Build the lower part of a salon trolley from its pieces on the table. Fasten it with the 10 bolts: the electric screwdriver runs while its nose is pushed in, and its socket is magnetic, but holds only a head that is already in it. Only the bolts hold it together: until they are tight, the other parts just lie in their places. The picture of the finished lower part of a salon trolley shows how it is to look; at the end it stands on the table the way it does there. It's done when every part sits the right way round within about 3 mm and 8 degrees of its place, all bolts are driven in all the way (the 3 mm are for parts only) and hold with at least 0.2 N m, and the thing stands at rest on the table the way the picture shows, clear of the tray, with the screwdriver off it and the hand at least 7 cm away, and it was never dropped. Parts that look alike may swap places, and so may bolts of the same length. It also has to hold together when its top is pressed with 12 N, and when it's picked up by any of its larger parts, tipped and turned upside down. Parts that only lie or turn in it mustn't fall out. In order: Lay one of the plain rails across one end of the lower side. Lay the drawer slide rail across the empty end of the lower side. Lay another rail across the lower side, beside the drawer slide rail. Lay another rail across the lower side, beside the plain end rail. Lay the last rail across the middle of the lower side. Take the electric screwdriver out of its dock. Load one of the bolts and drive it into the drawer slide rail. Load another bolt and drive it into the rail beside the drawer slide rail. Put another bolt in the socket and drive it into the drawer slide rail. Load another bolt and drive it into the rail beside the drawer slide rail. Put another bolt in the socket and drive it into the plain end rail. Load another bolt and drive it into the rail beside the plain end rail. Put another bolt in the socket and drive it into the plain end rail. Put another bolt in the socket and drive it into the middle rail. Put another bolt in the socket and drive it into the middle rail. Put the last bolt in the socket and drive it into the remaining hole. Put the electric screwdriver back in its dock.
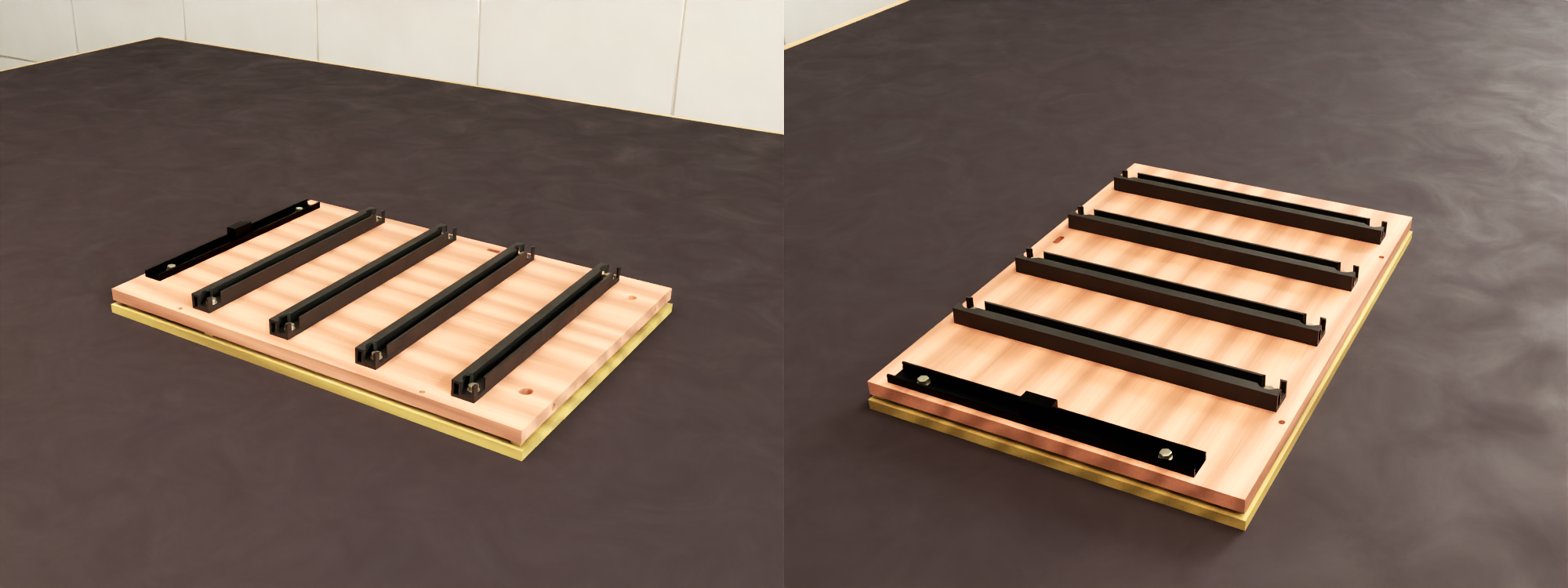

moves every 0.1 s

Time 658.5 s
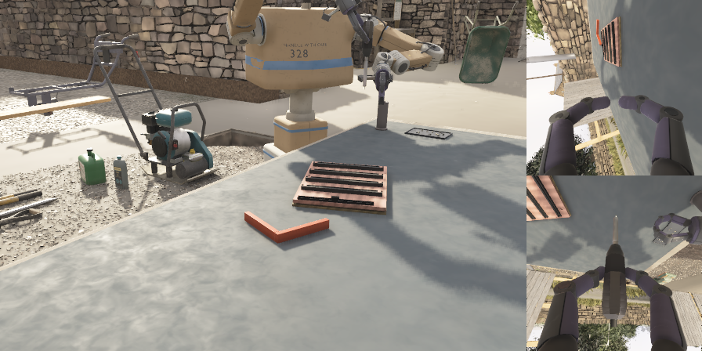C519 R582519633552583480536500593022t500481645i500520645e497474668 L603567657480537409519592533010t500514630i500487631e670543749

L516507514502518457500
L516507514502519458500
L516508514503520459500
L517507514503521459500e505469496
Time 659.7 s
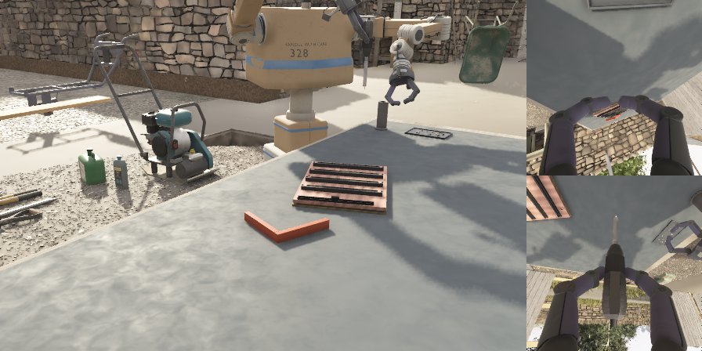C519 R582519633551583480536500593022t500481645i500520645e497474668 L625578674489574434577464447010t500514630i500487631e677515751

L517506512506533469500
L518508513507534470500
L518506513506536471500
L518506514506536472500
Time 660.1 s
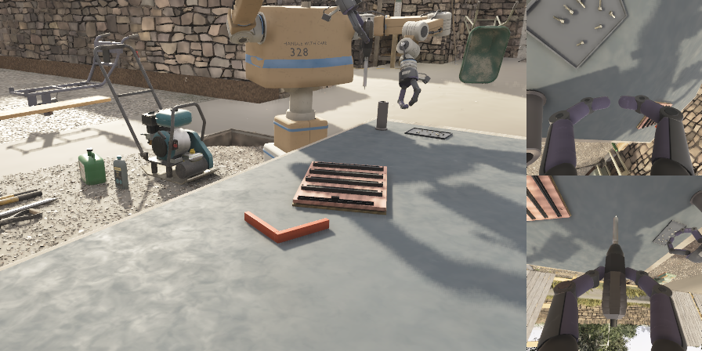C519 R582519633551583480536500593022t500481645i500520645e497473668 L634582679493584446522448417010t500514630i500487631e677511753

L517507515507537474500
L516507514508538475500
L516508514509540476500e498492496
L516509514509540478500
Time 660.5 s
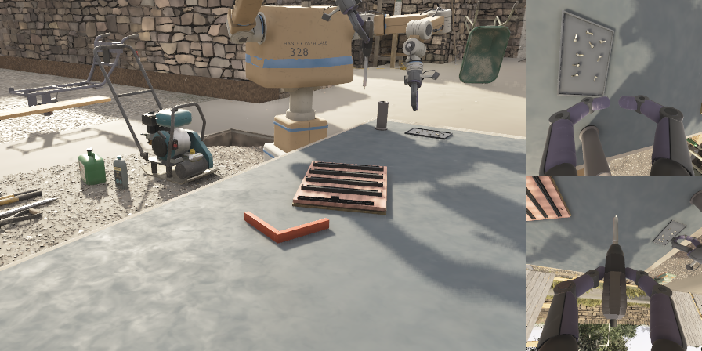C519 R582519633551583480536500593022t500481645i500520645e497473668 L642587686497591459456462419010t500514630i500487631e677509753

L515508512509540480500
L515509512509540482500
L515510510510542483500
L514512509510540485500
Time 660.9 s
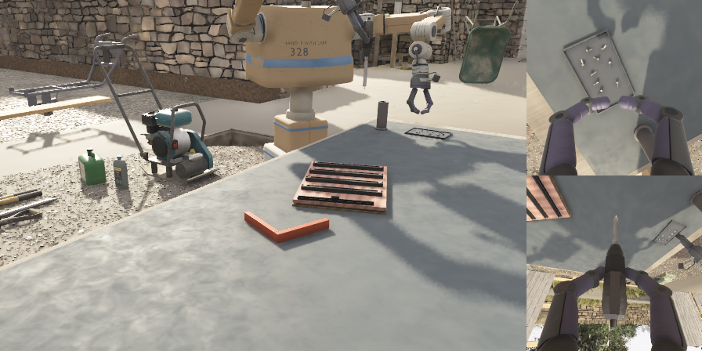C519 R582519633551583480536500593022t500481645i500520645e497473668 L649591690501596473411488456010t500514630i500487631e676507752

L512513509508533488500e496498492
L509514509506525492500
L505514506503513496500
L501513502501505498500
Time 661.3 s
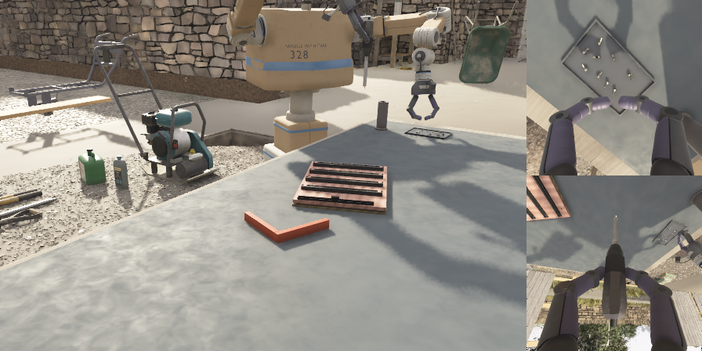C519 R582519633552583480536500593022t500481645i500520645e497474669 L653598693503598479401500484010t500514630i500487631e676508750

L500509502
L499502501
hold
hold
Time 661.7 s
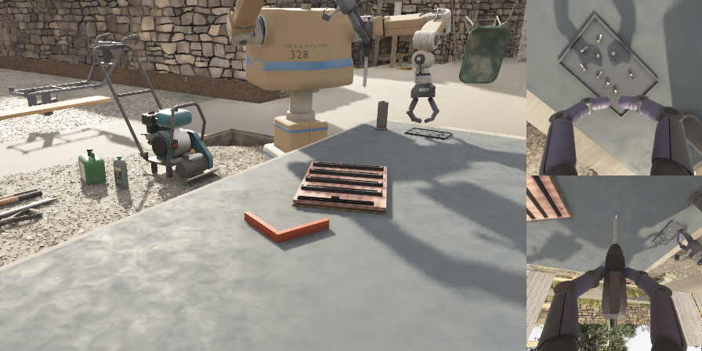C519 R582519633552583480536500593022t500481645i500520645e497474669 L653600693503598480401500485010t500514630i500487631e676509750

hold
hold
hold
hold
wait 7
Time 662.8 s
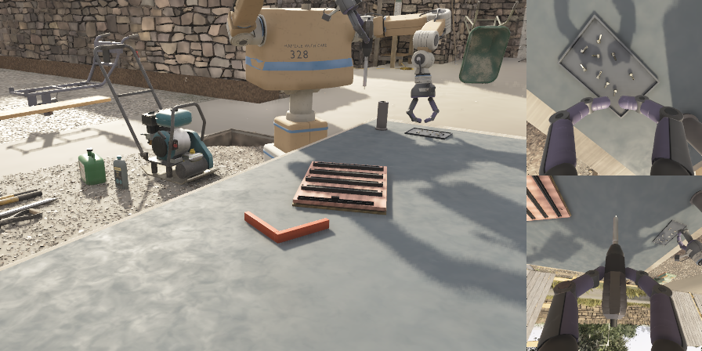C519 R582519633551583480536500593022t500481645i500520645e497474669 L653600693503598480401500485010t500514630i500487631e676509750

hold
hold
hold
hold
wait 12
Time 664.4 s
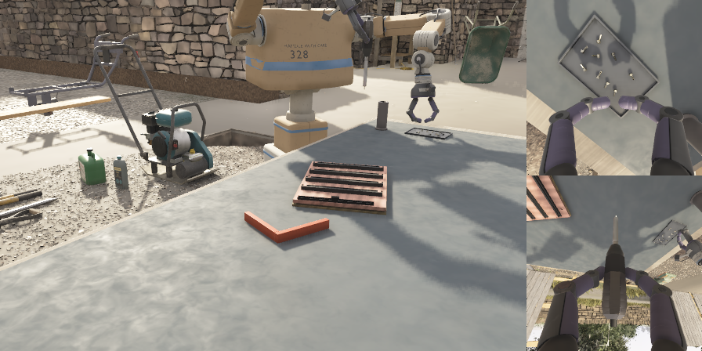C519 R582519633551583480536500593022t500481645i500520645e497474669 L653600693503598480401500485010t500514630i500487631e676509750

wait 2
L499499501
L498502501
L497507501500501500500
L498512501500502500500
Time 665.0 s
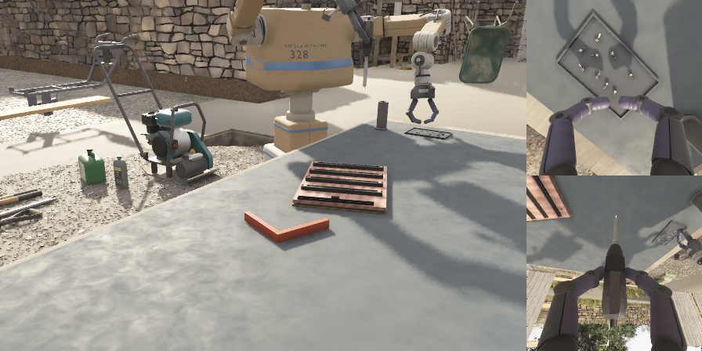C519 R582519633551583480536500593022t500481645i500520645e497474669 L653601693503598480401500485010t500514630i500487631e675510749

L499514501500502500500
L500511500
L499508500
L499504500
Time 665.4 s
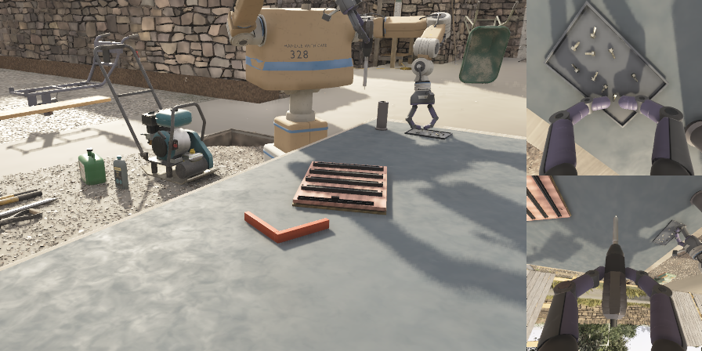C519 R582519633551583480536500593022t500481645i500520645e497474669 L653607693503598480401500487010t500514630i500487631e675513748

L499502500
hold
hold
hold
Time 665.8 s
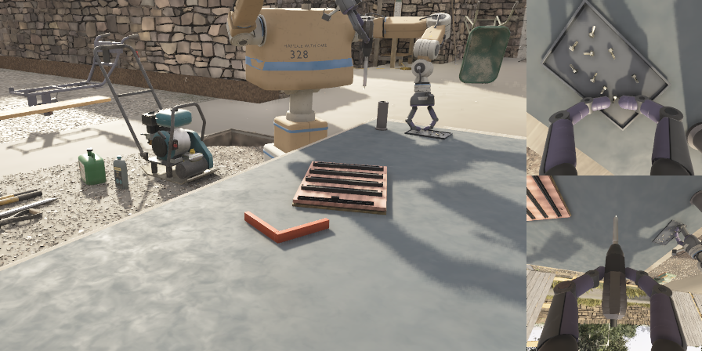C519 R582519633551583480536500593022t500481645i500520645e497474669 L653608693503598480401500487010t500514630i500487631e675514748

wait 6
Li500499500
L499499501
hold
hold
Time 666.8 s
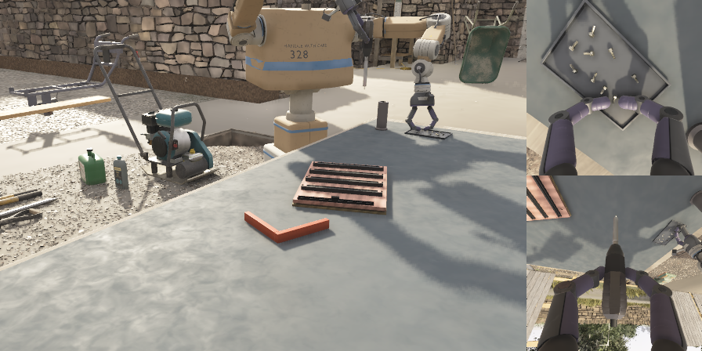C519 R582519633551583480536500593022t500481645i500520645e497474669 L653608693503598480401500487010t500514630i500487630e675514748

L499499500
L499500500t500500501
hold
L499499501
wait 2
